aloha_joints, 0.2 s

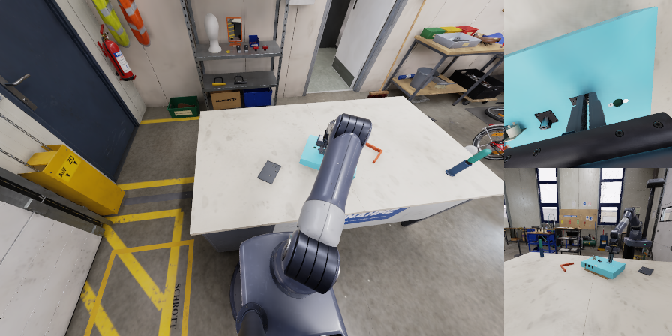R joints 31 75 45 0 46 0, 636 -342 87, 19 -11 -98, 52 86 1, 6. Torso joints 586. Base. Head -6 54. Camera 15 145 843, 58 -6 -81, -10 -99 0
[0.539, 1.317, 0.787, 0.006, 0.811, 0.000, 0.06, 0.586, 0.000, 0.000, 0.000, -0.103, 0.941]

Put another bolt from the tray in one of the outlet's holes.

[0.539, 1.312, 0.798, 0.006, 0.805, -0.001, 0.05, 0.586, 0.000, 0.000, 0.000, -0.104, 0.941]
